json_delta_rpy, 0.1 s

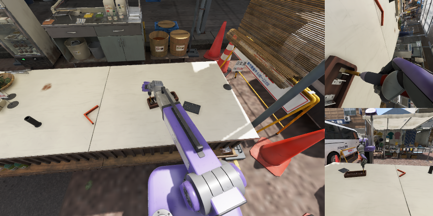R 757 205 909, 60 -26 -75, 26 96 -12, 5, tips 13 38 119, 21 61 122, 4 54 120, -12 54 120, -27 56 107. Base. Head -5 54. Camera 29 165 1653, 58 -5 -81, -9 -100 0

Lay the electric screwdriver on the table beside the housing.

{"arm": {"position": {"x": 2.7, "y": 5.4, "z": -0.9}, "rotation": {"roll": -2.2, "pitch": 1.2, "yaw": 0.0}, "grip": 0.00}}
